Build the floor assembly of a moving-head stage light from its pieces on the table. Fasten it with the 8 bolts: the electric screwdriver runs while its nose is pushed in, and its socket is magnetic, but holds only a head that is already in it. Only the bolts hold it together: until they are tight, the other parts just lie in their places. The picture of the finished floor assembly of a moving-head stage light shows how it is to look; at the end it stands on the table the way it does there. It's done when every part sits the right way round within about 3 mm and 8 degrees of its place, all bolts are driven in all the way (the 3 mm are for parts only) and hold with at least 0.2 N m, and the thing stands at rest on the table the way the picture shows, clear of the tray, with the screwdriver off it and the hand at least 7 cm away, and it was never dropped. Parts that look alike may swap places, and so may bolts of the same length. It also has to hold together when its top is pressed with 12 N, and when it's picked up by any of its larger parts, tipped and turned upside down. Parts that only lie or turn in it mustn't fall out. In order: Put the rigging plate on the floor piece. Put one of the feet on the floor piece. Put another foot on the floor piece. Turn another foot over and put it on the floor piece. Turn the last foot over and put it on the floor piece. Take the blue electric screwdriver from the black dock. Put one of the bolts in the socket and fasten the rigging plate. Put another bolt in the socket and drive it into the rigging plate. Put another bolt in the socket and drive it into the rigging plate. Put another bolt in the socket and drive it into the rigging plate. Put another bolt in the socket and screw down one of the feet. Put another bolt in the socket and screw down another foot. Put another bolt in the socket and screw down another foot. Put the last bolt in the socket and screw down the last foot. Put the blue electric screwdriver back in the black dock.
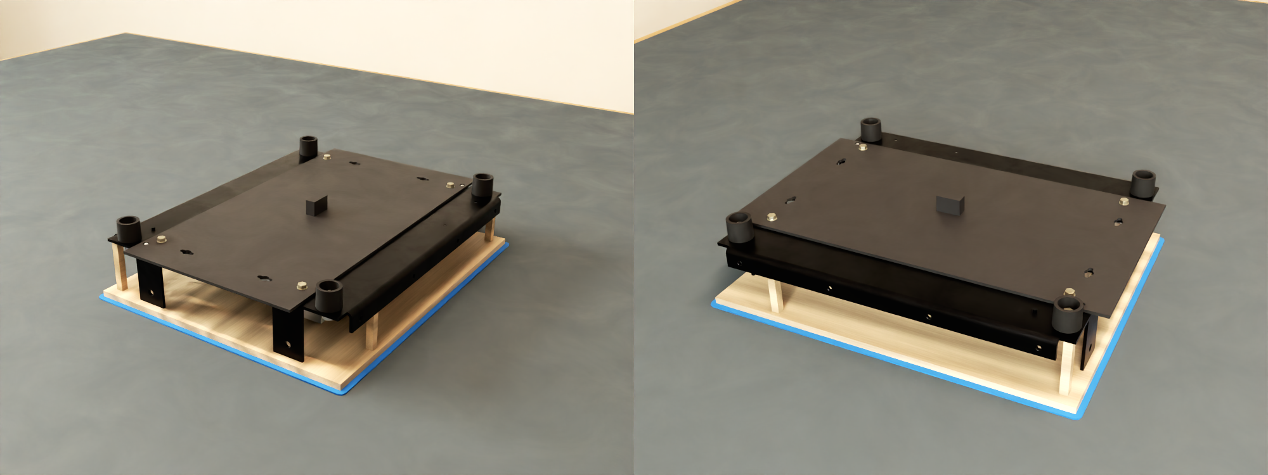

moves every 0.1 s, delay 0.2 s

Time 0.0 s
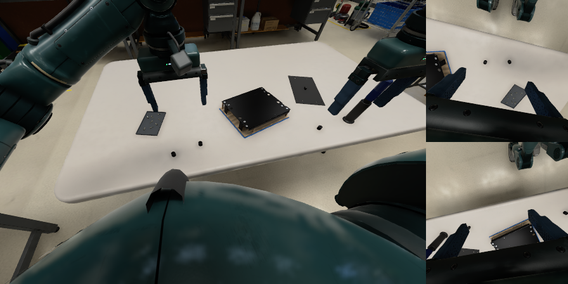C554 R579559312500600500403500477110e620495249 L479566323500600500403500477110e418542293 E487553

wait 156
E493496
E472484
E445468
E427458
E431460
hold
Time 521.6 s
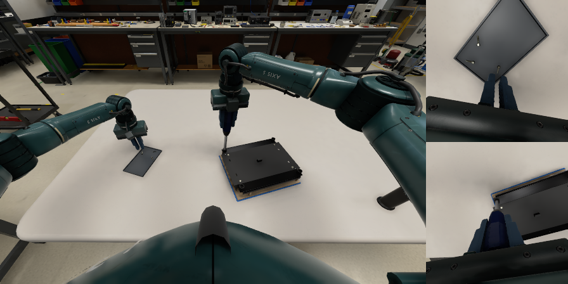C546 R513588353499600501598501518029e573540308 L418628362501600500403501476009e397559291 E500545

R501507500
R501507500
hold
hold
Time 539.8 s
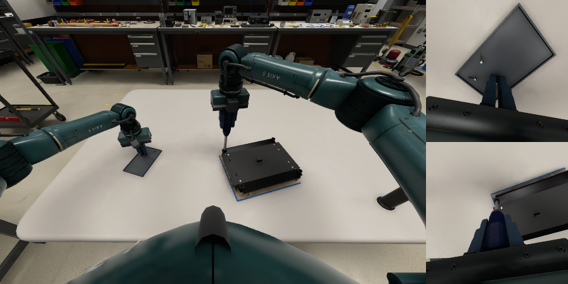C546 R513589353499600501598500517029e573540308 L423633357501600501403501474006e395562288 E500545

hold
L499500504
L498499508
L498499510
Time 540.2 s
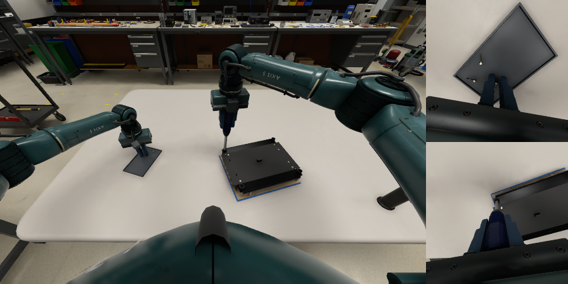C546 R513589353499600501598500517029e573540308 L422634357501600500403501474010e395562289 E500545

L497500511
L498501509
L499502505
hold
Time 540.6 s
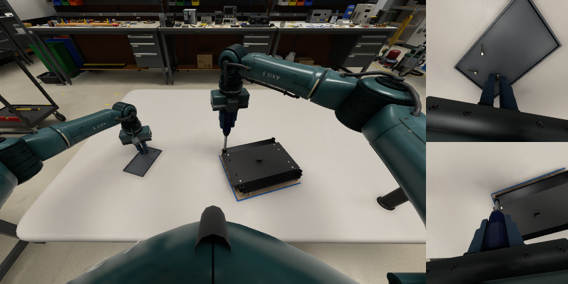C546 R513589353499600501598500517029e573540308 L421634361501600500403501474010e398562291 E500545

hold
L500501500500500501497
hold
hold
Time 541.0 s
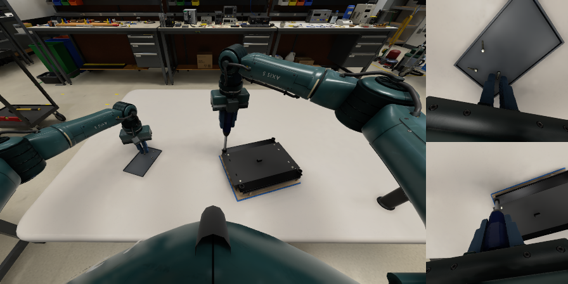C546 R513589353499600501598500517029e573540308 L421634362501600500403501474010e399562292 E500545

L501501501500500500497
hold
hold
L500500500
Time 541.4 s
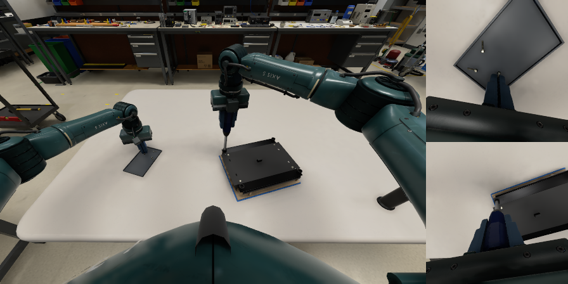C546 R513589353499600501598500517029e573540308 L421634362500600500403500474002e399562292 E500545

L500496500
L499492501500500500509
L500487501
L500484501
L500489500
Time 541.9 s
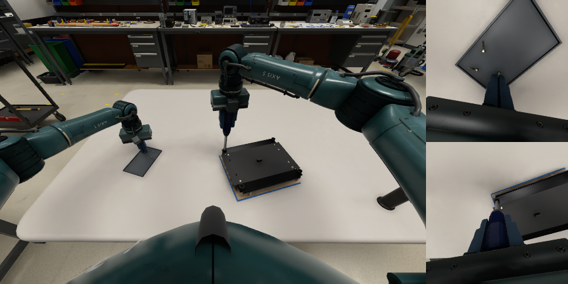C546 R513589353499600501598500517029e573540308 L421633362500600500403500474002e399561292 E500545

hold
hold
hold
hold
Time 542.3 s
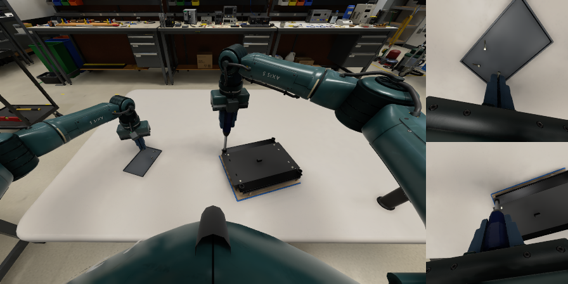C546 R513589353499600501598500517029e573540308 L421628362500600500404500474002e397559291 E500545

hold
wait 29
R501507500 L501500500500499499500
R501506500 L504498499499497495500
R500504500 L509495498498493491500
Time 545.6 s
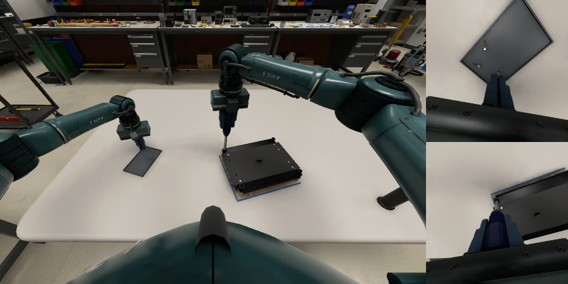C546 R513589353499600501598500517029e573540308 L421628362500600500404500474002e398559291 E500545

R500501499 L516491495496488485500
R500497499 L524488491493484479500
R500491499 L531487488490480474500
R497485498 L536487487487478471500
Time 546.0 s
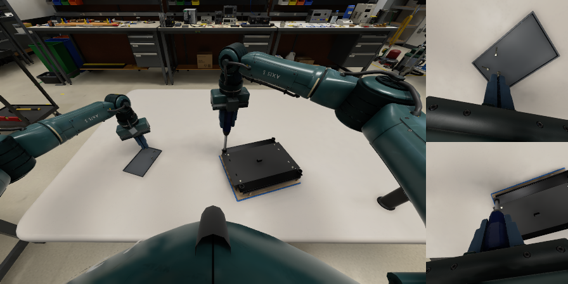C546 R513588353499600501598501517029e573540308 L426625360517599497409515461002e396560290 E500545

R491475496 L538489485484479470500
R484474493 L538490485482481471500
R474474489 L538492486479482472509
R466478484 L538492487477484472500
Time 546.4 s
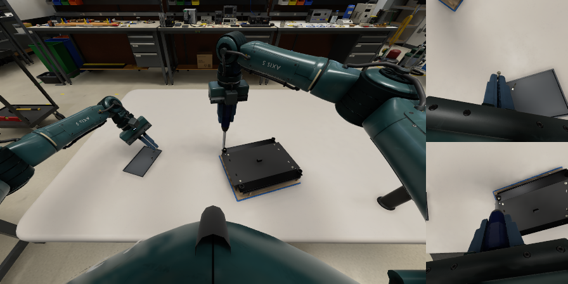C546 R511581352499600500598501517029e571537308 L442620354557581490437536431003e394565287 E500545

R460483481499500499500 L537492486476486472500
R458490481 L538492485475488473500
R462495483 L536493486475491475500
R469499486 L536494486476493477500
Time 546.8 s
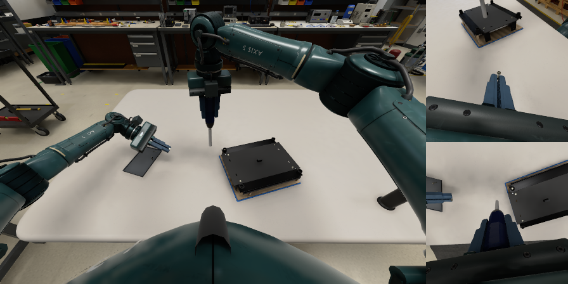C546 R496572345500600499598500517029e561532309 L458617348587546485470527409002e397574284 E500545

R479501491 L534495487481496482500
R488502495 L532496488487498487500
R495501498 L530498490492499492500
L524500492
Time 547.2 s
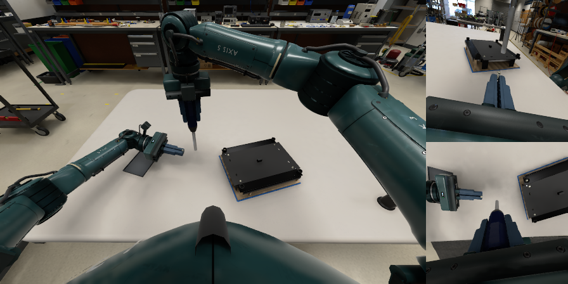C546 R484572340500600499598500517029e551531308 L473614342598512484483504401002e402584281 E500545

L517501494
L510501496
L505501498
hold
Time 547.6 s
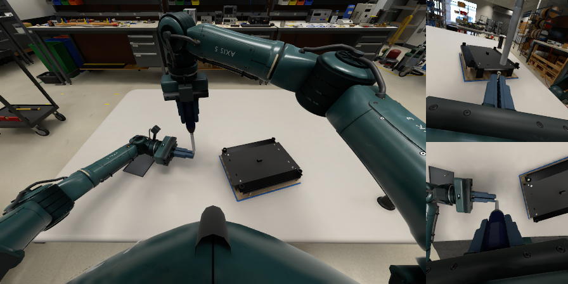C546 R483573339500600499598500517029e549531308 L483614339598507484484500401002e405589280 E500545

L500500500
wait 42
R500501500
R500504501
R500507502
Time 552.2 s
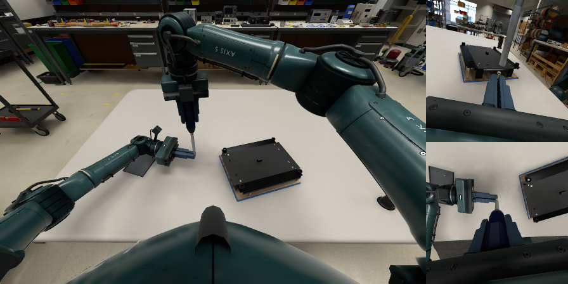C546 R483573339500600499598500517029e550531308 L483614339598507484484500401002e405589279 E500545

R500508501
R499507500
R500503502
R500501502
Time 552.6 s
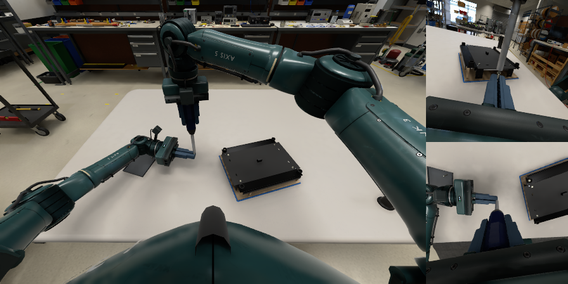C546 R483575340500600499598500517029e550532308 L483614339598507484484500401002e405589279 E500545

R499500501
R498499499
R499499498
R500499497
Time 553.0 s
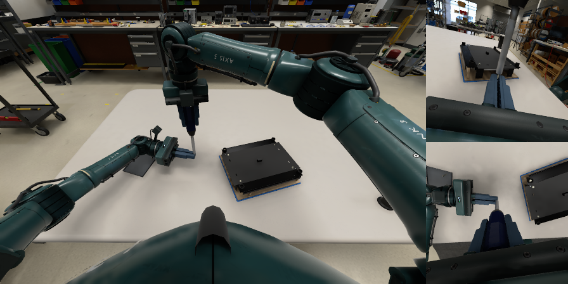C546 R483577340500600498598500517029e549533308 L483614339598507484484500401002e405589279 E500545

R502500498
R503500499
R503500500
R502500502
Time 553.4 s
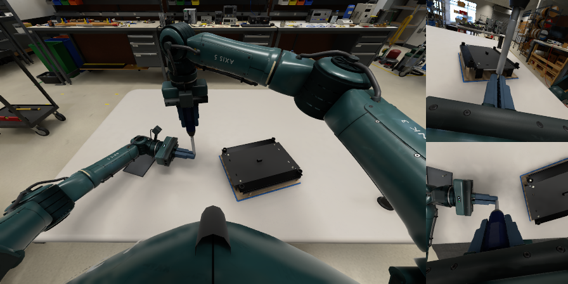C546 R483577340500600500598500517029e550533309 L483614339598507484484500401002e405589279 E500545

R500500503
R499501502
R498505500
R499508499
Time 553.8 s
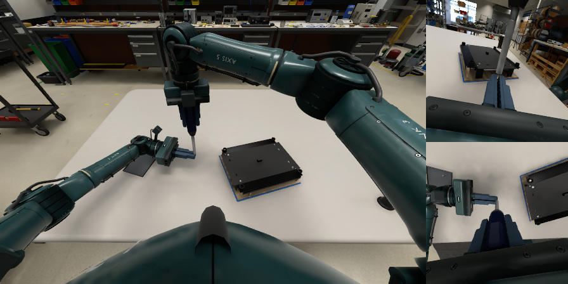C546 R484577340500600499598501518029e550533309 L483614339598507484484500401002e405589279 E500545

R499506499
hold
R500502499
R500503499
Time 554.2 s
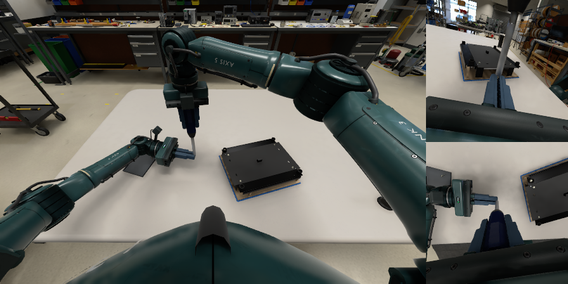C546 R483578340500600499598500517029e550534309 L483615339598508484484500401003e405589279 E500545

R501503500
hold
R500503501
R500502501
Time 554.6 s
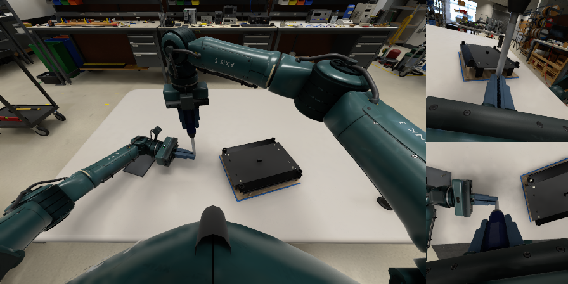C546 R483578340500600499598500518029e550534309 L483615339598508484484500401003e405589279 E500545

R500499500
R500497500
hold
hold
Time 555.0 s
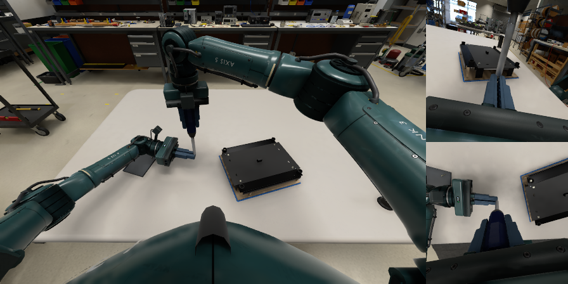C546 R483578340500600499598500518029e550534309 L483615339598508484484500401003e405589279 E500545

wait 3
L500499500
hold
L500499500500500500514
L500499500500500500508
R500500499
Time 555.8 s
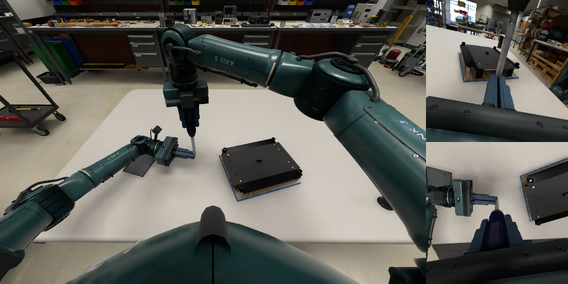C546 R483578340500600499598500517029e550533309 L483614339598507484484500401002e405589279 E500545

L500499500500500499500
hold
hold
hold
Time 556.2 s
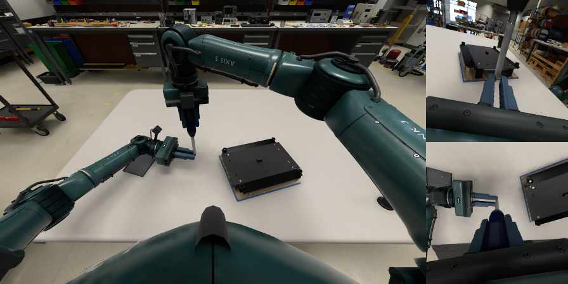C546 R483577340500600500598500517029e550533309 L483614339598507484484500401010e405589280 E500545

R500499499
hold
R500497499
R500494500 L500501500
R500491500
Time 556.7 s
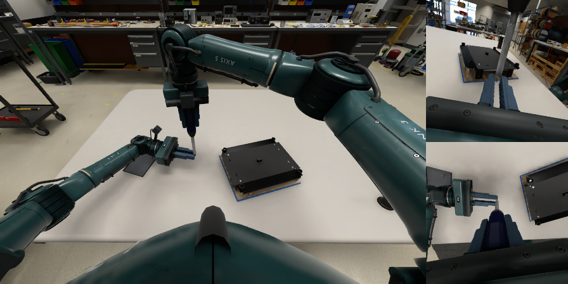C546 R483577340500600499598500517029e550533309 L483614339598507484484500401010e405589280 E500545

R500490500
R500490500
R500490500
hold
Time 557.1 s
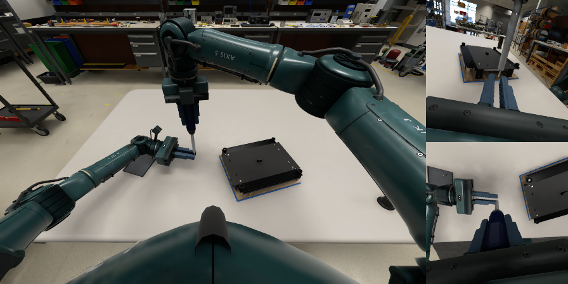C546 R483574340500600499598500517029e550532308 L483614339598507484484500401010e406589280 E500545

hold
R500499500
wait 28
R501498500 L498500500
R504496500 L495499501
R512493499 L490499502497500502500
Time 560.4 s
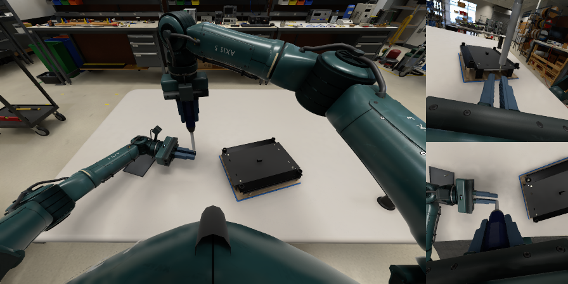C546 R483572340500600499598500517029e549530308 L483614339598507484484500401010e406589280 E500545

R521492497 L486499503493499505500
R531491495 L484499504487498509500
R538493493e540494498 L485499505481497512500e487482505
R544495492e546491495 L486500506475496516500
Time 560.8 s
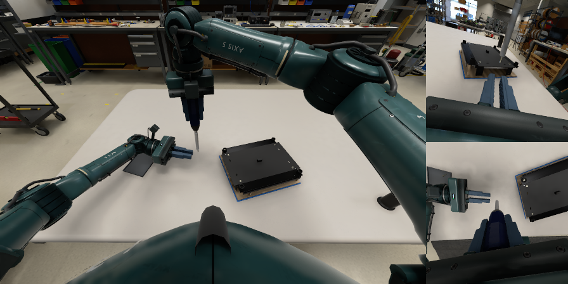C546 R488570339500600500598500517029e555530309 L479614340598509484484495401010e404587280 E500545

R547498492 L487501507471493519500
R547501492 L488503507470491520500
R548503492 L488504507469489520500
R548502492 L487503507470487520500
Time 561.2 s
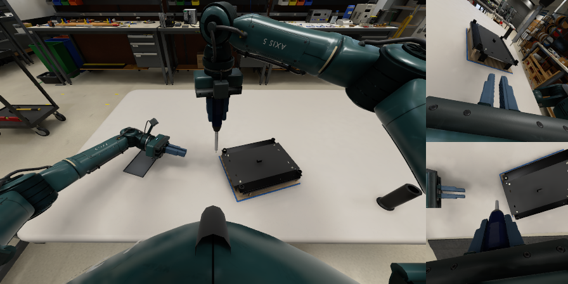C546 R506569336500600500598500517029e573528307 L473615342595525484496459409010e399579282 E500545

R548502492 L487503506471485520500
R548502492 L487504507471483520500
R548503492 L488505507472482520500
R549504492500500500500 L487505508474480520500
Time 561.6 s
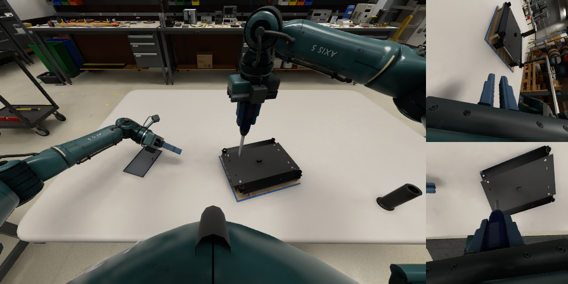C546 R527570333500600500598500517029e592531301 L467616344588546486528427438010e395571284 E500545

R549505492 L486504508475478520500
R548505492 L486504507476477519500
R547506492 L486504508477476519500
R547508492 L486505508478474519500
